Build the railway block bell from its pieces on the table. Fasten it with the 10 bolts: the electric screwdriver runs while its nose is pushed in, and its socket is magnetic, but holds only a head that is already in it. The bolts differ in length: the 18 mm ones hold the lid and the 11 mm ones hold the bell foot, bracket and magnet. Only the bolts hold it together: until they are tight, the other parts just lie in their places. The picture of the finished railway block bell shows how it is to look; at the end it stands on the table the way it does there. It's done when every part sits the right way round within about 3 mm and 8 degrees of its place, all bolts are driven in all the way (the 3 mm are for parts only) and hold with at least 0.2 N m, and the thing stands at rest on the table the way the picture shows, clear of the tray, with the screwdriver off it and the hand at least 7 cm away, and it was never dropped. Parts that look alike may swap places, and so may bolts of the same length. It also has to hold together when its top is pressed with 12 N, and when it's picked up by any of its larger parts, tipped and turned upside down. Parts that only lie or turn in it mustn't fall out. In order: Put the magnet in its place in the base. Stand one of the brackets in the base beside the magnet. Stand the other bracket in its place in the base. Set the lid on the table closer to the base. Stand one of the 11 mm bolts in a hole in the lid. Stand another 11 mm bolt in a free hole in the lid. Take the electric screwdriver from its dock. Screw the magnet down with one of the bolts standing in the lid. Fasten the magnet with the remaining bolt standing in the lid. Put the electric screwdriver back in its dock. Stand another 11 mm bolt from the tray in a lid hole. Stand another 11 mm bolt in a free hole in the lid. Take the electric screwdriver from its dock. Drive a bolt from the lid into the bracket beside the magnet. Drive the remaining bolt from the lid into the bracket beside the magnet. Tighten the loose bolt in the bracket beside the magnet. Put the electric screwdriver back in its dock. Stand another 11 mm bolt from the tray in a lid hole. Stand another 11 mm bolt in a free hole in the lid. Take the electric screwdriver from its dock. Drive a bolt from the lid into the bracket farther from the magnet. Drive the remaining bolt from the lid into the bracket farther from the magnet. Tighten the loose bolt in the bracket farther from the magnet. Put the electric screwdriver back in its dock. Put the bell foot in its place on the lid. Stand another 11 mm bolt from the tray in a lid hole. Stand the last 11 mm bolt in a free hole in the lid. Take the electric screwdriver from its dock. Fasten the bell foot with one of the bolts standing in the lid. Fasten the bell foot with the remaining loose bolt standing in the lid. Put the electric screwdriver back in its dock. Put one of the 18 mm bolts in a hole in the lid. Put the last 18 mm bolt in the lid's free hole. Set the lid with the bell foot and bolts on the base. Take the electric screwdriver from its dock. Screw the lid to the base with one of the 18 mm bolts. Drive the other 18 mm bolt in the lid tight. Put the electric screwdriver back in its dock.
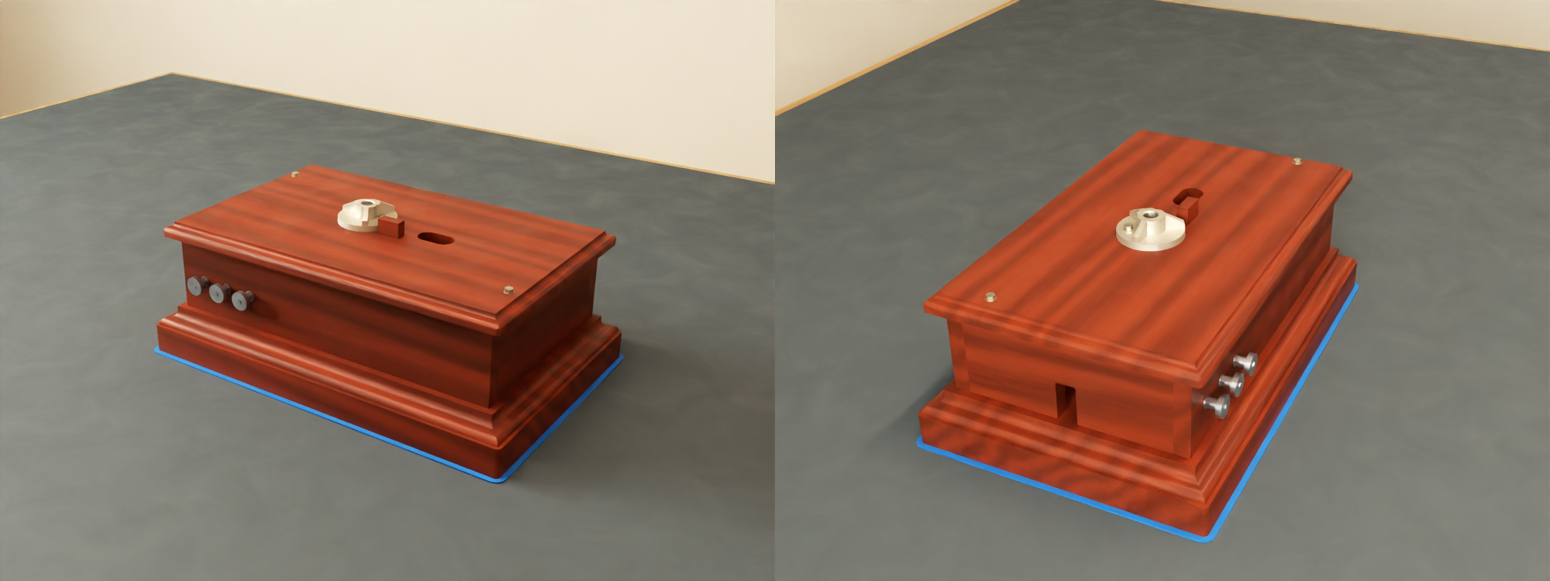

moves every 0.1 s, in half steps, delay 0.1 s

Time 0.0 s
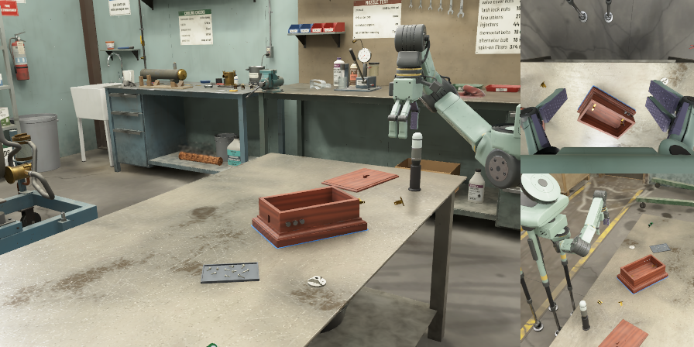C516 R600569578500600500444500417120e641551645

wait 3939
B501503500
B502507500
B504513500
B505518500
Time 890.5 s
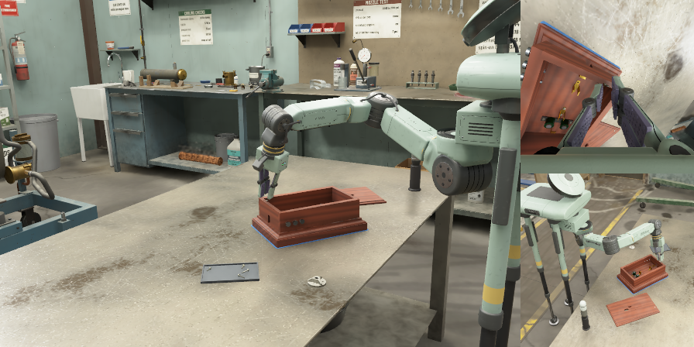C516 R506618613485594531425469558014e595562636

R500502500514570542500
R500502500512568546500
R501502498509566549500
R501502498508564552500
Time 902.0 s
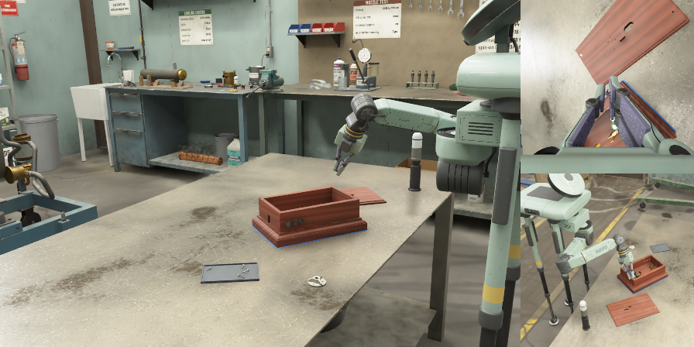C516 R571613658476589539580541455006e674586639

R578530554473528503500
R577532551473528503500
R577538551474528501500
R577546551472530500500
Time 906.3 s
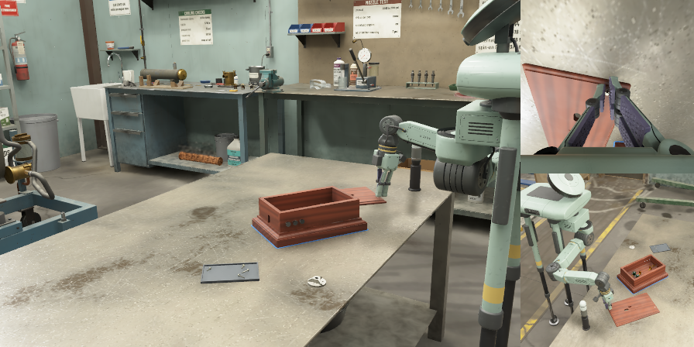C516 R609644684486599497538503408006e686603630

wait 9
R500500500500500500514
R500500500500500500506
hold
hold
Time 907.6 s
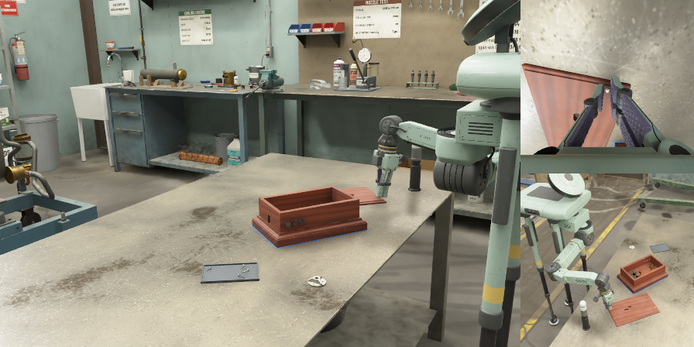C516 R609644684486599497539503408013e686603630

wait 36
R500498500
R500494500
R502484501
R504474501500502500504
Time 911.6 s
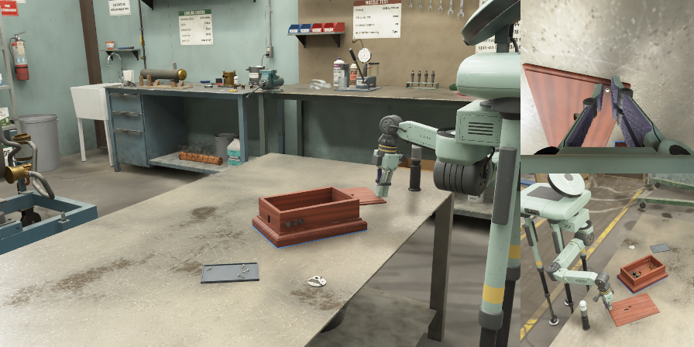C516 R609643684486599497538503408012e686603630

R507454505498508499500e500458504
R512434509499512497508e500436504
R518418514500514496500e502418501
R526412516499518497507e501412496
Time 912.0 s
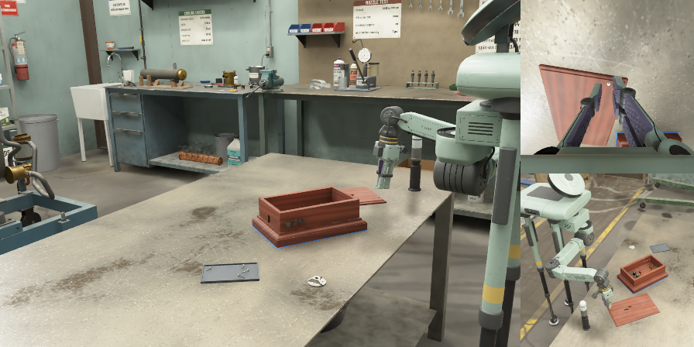C516 R611634685487599497534502406022e686595631

R534412522497520497500e500408489
R540412524498520495507e495410485
R543410527498522495500
R546408531500524496508
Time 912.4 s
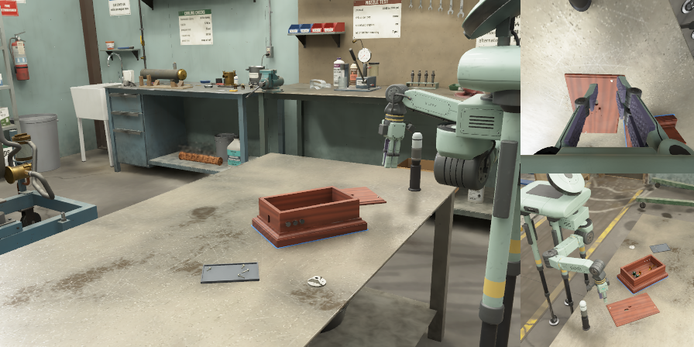C516 R618615689490599498520500402035e687575629

R551416535500524496500
R551426535500524496510
R556430539500528496500
R561434543500530494509
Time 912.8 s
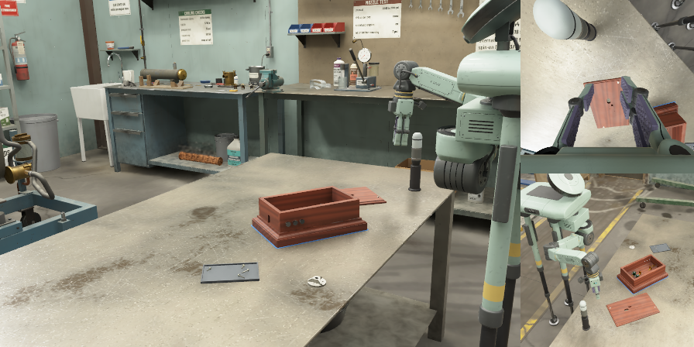C516 R630594698493600499499499400051e682561628

R564452544501532492500
R563472542501534492504
R558496538500534494500
R543512532500530494500
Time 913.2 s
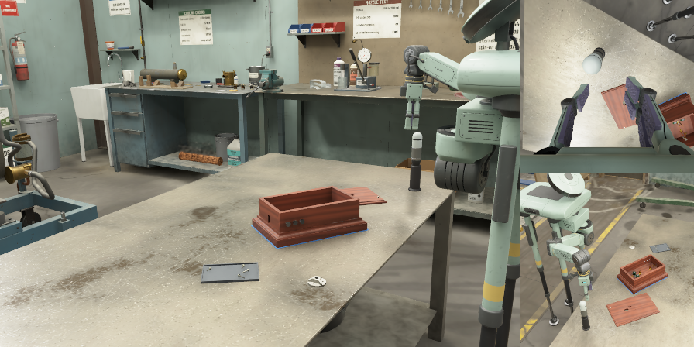C516 R642585705497600499478499402061e678557629

R526522521500520494500
R512522509501510496500
R506516502
R502508501
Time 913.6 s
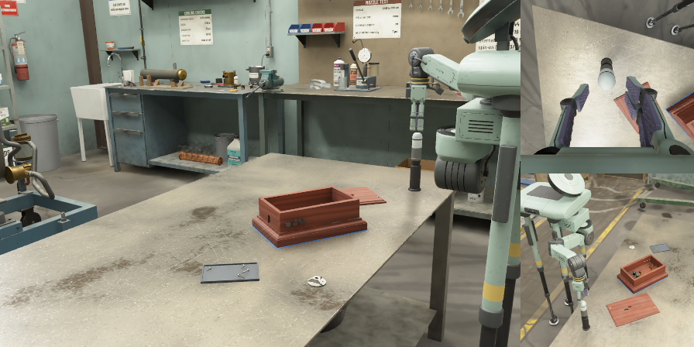C516 R648588710500600500463499407060e677557630

hold
hold
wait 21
R500506500
R500518500
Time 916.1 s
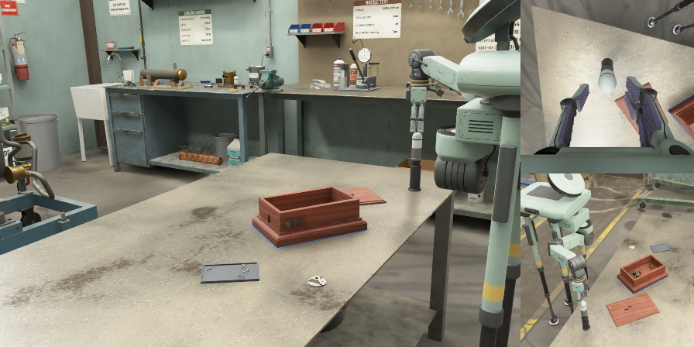C516 R648589710500600500463500407060e677558630

R501538498
R501558498
R500572500
R500578500
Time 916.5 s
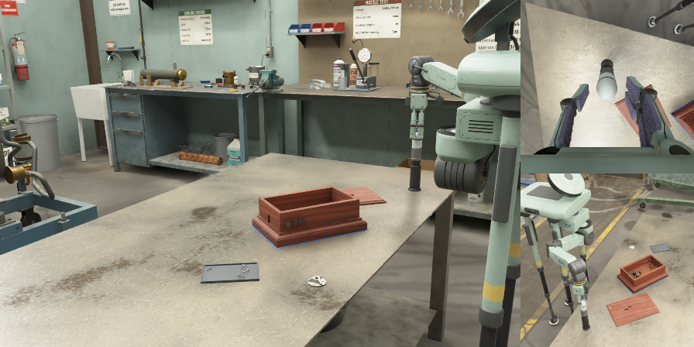C516 R648599710500600500463500407060e682563629

R498570499
R498552499
R500536500
R502520501
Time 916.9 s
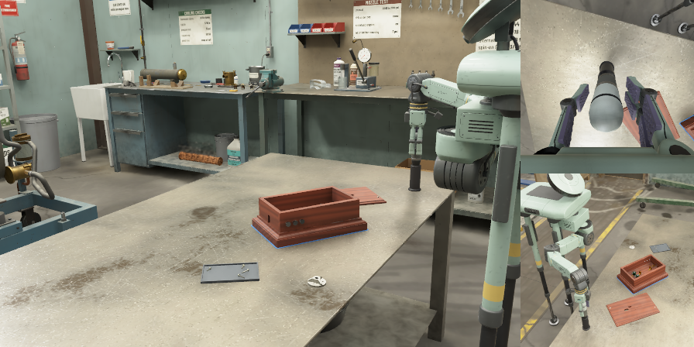C516 R648612710500600500463500407060e684568629

R502506501
R500502500
hold
R500500500500500500460
